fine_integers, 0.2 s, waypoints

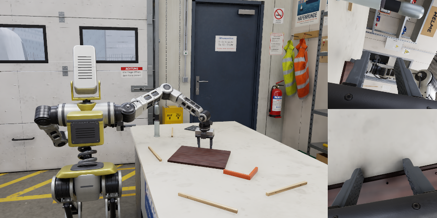R 68 -702 775, 15 -11 -98, -54 -84 1, 64. L 338 -284 898, 0 -100 1, 1 1 100, 40. Base. Camera -1434 -120 1301, 96 -20 -17, -21 -98 0
6818,-70204,77525,29464,-8601,2723,6427,33837,-28369,89839,15655,50,-54,4000,0,0,0

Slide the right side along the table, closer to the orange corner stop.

5101,-68497,77428,29521,-8718,2582,6415,33837,-28374,89848,15660,49,-51,4000,2,-2,2
